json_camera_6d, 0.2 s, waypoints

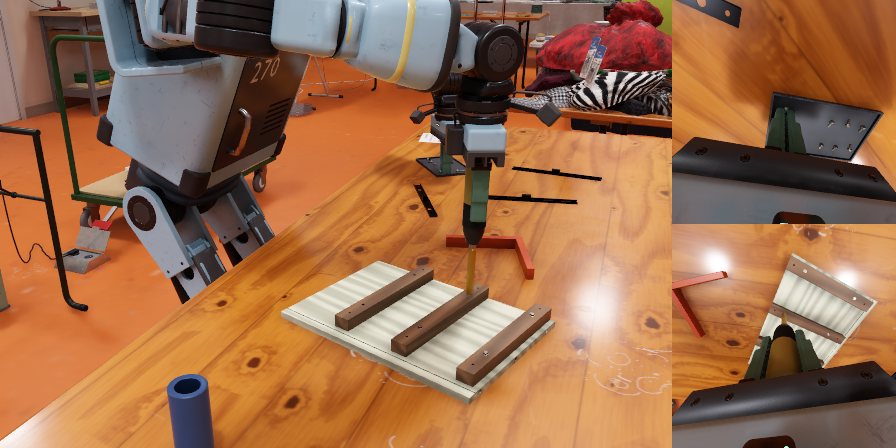R 192 -23 891, 2 93 37, -7 37 -93, 32. L 262 -134 1559, 1 93 37, -19 -36 91, 2. Base. Camera 471, -2 -93 -37
{"right": {"position": [0.192, -0.023, 0.891], "rotation": [0.998, 0.008, -0.070, -0.068, 0.366, -0.928], "gripper": 0.032}, "left": {"position": [0.262, -0.134, 1.559], "rotation": [-0.982, 0.083, -0.170, -0.189, -0.359, 0.914], "gripper": 0.002}, "base": [0.000, 0.000, 0.000]}

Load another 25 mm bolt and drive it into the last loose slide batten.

{"right": {"position": [0.192, -0.012, 0.895], "rotation": [0.997, 0.003, -0.072, -0.068, 0.370, -0.926], "gripper": 0.000}, "left": {"position": [0.263, -0.133, 1.559], "rotation": [-0.982, 0.082, -0.170, -0.188, -0.360, 0.914], "gripper": 0.000}, "base": [0.000, 0.000, 0.000]}
